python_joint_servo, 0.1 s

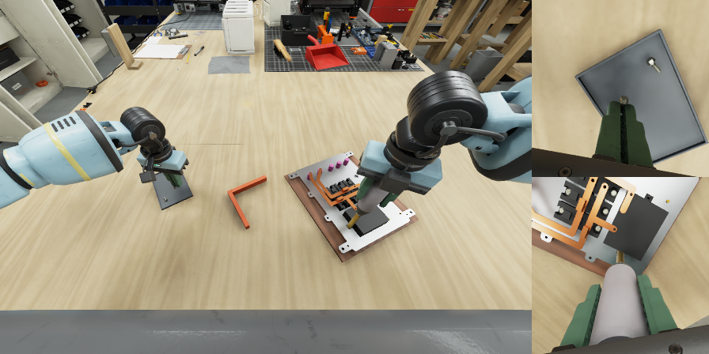R joints 118 54 -86 124 -88 94 95, 419 -224 169, 0 0 -100, -42 -91 0, 36. L joints 101 44 -85 87 -102 83 -146, 557 273 34, 0 0 -100, 18 98 0, 3. Torso joints 388. Base. Head 0 52. Camera 196 0 524, 61 0 -79, 0 -100 0
right.servo_j([2.053, 0.935, -1.494, 2.163, -1.535, 1.632, 1.661])
right.gripper.move(0.036)
left.servo_j([1.768, 0.768, -1.476, 1.526, -1.778, 1.447, -2.557])
left.gripper.move(0.003)
torso.move(0.388)
base.move(0.000, 0.000, 0.000)
head.move(-0.001, 0.909)

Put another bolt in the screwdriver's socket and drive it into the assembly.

right.servo_j([2.038, 0.937, -1.503, 2.161, -1.546, 1.619, 1.658])
right.gripper.move(0.020)
left.servo_j([1.768, 0.763, -1.485, 1.517, -1.774, 1.442, -2.555])
left.gripper.move(0.000)
torso.move(0.392)
